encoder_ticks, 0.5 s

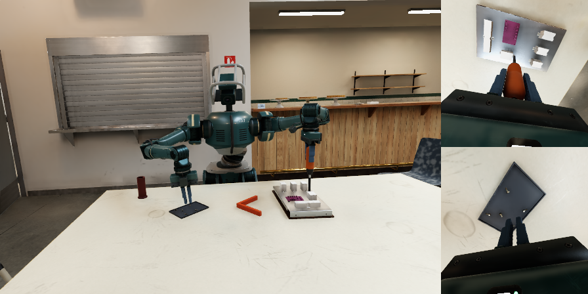R joints 72 43 -71 85 -99 92 -142, 524 -236 55, -1 10 -99, -1 99 10, 9. L joints 108 52 -96 88 -79 98 -57, 499 301 205, 0 0 -100, -100 6 0, 34. Torso joints 290. Base. Camera 1565 -147 467, -98 6 -18, 6 100 -4
2867,2543,1246,3013,924,3095,435,9,3273,2636,955,3045,1144,3167,1396,34,290,0,0,2048

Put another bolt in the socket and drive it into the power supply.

2865,2538,1207,2989,871,3093,341,9,3275,2636,956,3045,1145,3168,1396,0,290,0,0,2048
